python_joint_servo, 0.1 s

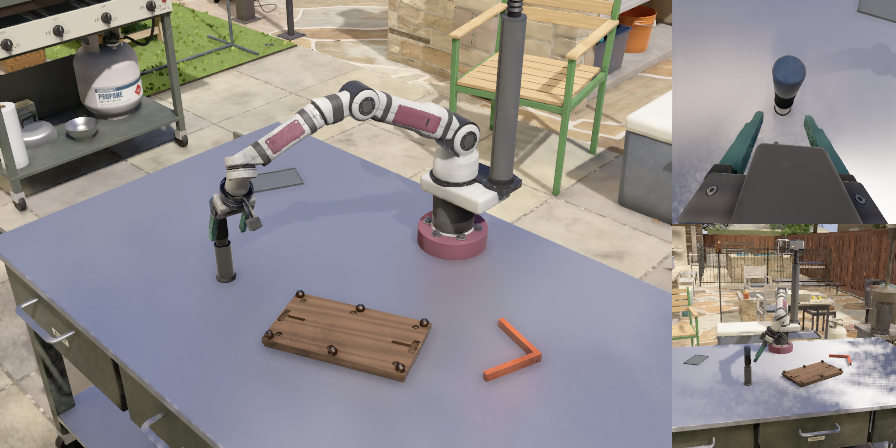R joints 13 55 56 -56 86 78, 492 -236 151, -13 -48 -87, -97 26 0, 60. Camera 1370 1070 1114, -58 -63 -52, -72 69 -3
arm.servo_j([0.224, 0.965, 0.980, -0.985, 1.497, 1.360])
arm.gripper.move(0.060)

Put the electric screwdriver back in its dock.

finish()
